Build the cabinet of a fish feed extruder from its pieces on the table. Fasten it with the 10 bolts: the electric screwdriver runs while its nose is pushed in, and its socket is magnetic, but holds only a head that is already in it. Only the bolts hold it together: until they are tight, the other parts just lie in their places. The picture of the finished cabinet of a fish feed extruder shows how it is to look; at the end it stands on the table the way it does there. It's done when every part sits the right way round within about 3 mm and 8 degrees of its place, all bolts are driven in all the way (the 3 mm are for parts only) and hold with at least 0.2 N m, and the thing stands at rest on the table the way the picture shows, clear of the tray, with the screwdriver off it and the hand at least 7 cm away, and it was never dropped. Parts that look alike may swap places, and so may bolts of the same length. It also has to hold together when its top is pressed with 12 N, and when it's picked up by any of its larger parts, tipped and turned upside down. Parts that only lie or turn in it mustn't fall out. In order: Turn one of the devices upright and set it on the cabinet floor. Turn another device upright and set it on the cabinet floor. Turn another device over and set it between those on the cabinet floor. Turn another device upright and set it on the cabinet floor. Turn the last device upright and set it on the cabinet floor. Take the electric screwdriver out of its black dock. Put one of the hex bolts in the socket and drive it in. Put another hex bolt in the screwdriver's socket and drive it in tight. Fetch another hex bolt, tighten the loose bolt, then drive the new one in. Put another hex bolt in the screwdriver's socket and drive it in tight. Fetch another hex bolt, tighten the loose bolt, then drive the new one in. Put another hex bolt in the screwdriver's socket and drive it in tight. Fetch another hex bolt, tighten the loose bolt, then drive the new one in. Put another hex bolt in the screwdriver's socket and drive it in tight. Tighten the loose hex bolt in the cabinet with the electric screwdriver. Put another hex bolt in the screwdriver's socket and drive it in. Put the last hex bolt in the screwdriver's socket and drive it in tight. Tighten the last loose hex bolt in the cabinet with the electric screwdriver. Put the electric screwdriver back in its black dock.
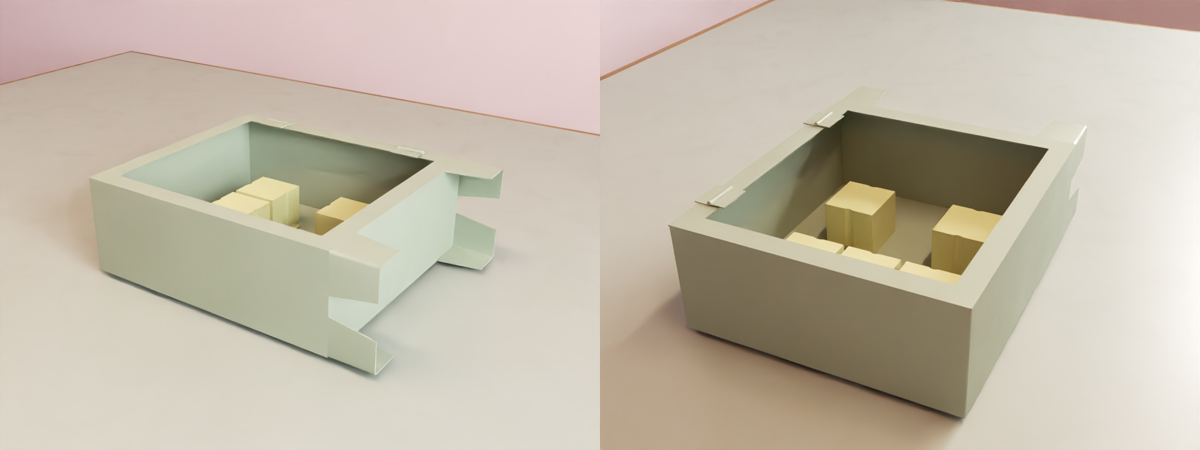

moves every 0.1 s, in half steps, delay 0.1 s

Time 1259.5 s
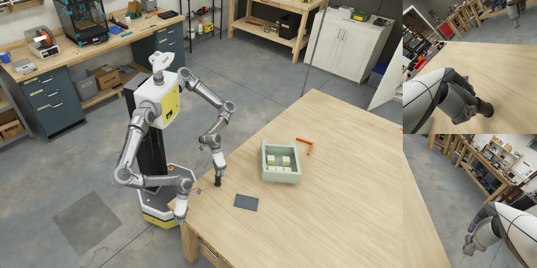C543 R469864469501600502473502404000t518539622i519563624m507547580r489544571e393783485 L520853548496600509458491590021t516468633i526433634m507430633r489454560e539806653

Lt492466485
Lt492466485
Lt492466485
Lt492466485
Lt492466485
Lt492466485
Lt492466485
Lt492466485
Lt492466485
Lt492466485
Lt490471488i498508497m500514494
Lt490478492i499504499m500510496
Lt494488496i499502499m500506498
Lt499498500i500501500m500502500
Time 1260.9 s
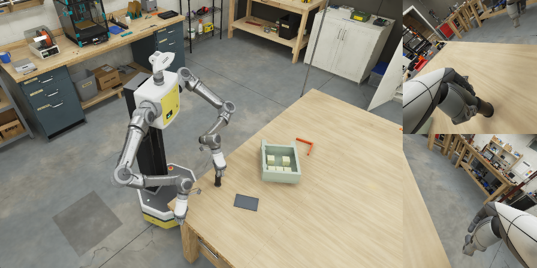C543 R469864469501600502473502404000t518539622i519563624m507547580r489544571e393783485 L520854548497600509458491590022t516468633i527432634m507430634r489454560e539806653

Lt500501500i500501500m500501500
Li499500500m500500499
Li500499500m500499500
Lt500500499m500499500
Lt499503500i500496500m500496500
Lt499508501i500491501m500491501r500503504
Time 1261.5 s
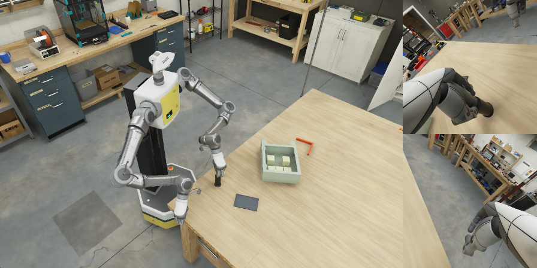C543 R469864469501600502473502404000t518539622i519563624m507547580r489544571e393783485 L519854548497600509458491591026t515471633i527430634m506427634r489454560e539807653

Lt498509501i499490500m500490501r501503506
L500498502t499507501i499495500m500495501r501502510
Lt499506501i499497501m500498501r501501509
Lt499507501i500496501m500497501r500500509
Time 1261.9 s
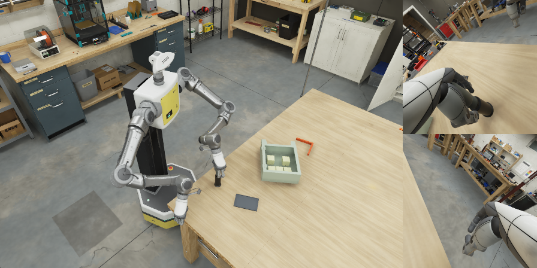C543 R469864469501600502473502404000t518539622i519563624m507547580r489544571e393783485 L519854548497600509458491590045t514480634i526420635m507418635r489457566e539806653

L498500502i500496500m500498500r500499507
hold
Lt500502500i500497500m500499500
Lt499504499i500495500m500496500r500500502
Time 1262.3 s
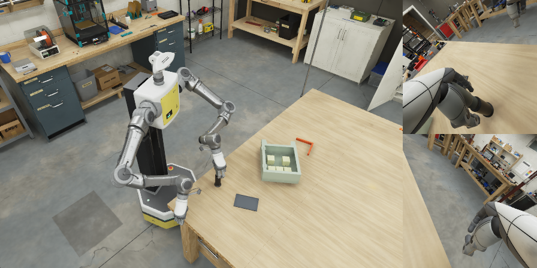C543 R469864469501600502473502404000t518539622i519563624m507547580r489544571e393783485 L519854548497600509458491590055t512487635i526416635m507416635r489457575e539806653

Li500496500
hold
L498496502t500502499i500498500m500498500r500500501e504492496
L498486502t500501500r499500500
